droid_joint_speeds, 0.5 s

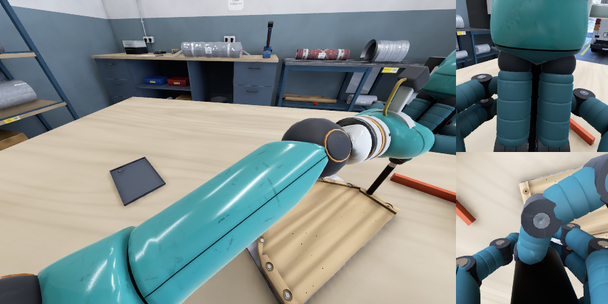R joints 87 65 -85 98 93 -75 -69, 473 -246 147, 1 0 -100, -49 87 -1, 19, tips 0 -17 145, 12 18 147, -12 19 146. L joints 34 -8 -35 82 50 -20 51, 478 -253 192, 50 -87 -1, -87 -50 0, 27, tips 0 24 129, 12 -20 130, -12 -21 130. Torso joints 485. Base. Head 12 36. Camera 194 18 297, 79 16 -59, 20 -98 0

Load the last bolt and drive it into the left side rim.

[-0.10, 0.04, 0.10, -0.26, 0.28, 0.01, -0.38, 0.97, 0.000, 0.000, 0.000, 0.000, 0.000, 0.000, 0.000, 0.000, 0.000, -0.22, -0.02, 0.14, 0.41, -0.40, -0.53, 0.24, 0.69, 0.000, 0.023, 0.003, 0.000, -0.026, 0.002, 0.000, -0.025, 0.001, 0.000, 0.000, 0.000, 0.000, 0.00, 0.00]
